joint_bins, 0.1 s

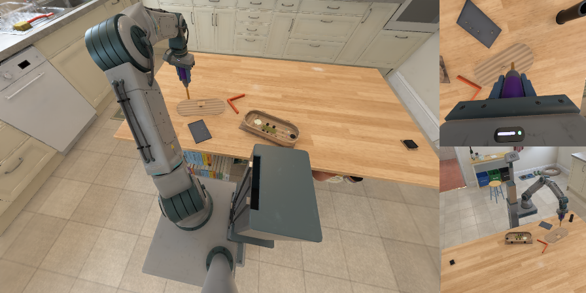R joints 53 35 -33 78 21 71 12, 226 -559 219, 3 -2 -100, 98 -17 4, 34. Torso joints 431. Base. Head -80 58. Camera -64 82 667, 9 -52 -85, -99 -17 0

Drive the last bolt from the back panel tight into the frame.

125 134 130 118 129 132 134 56 128 128 128 128 128 128
